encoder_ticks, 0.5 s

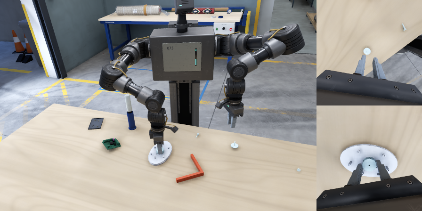R joints 91 12 -114 95 -66 -1 -103, 498 -103 37, 0 0 -100, 99 11 0, 41. L joints 115 34 -125 127 -62 5 -73, 431 251 152, 0 0 -100, -94 -34 0, 21. Torso joints 699. Base. Camera 1415 72 865, -84 -15 -52, -13 99 -7
3081,2184,753,3134,1294,2035,872,41,3352,2440,629,3488,1341,2102,1217,21,699,0,0,2048

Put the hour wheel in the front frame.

3079,2184,752,3128,1297,2034,867,31,3352,2440,629,3488,1341,2102,1217,21,699,0,0,2048
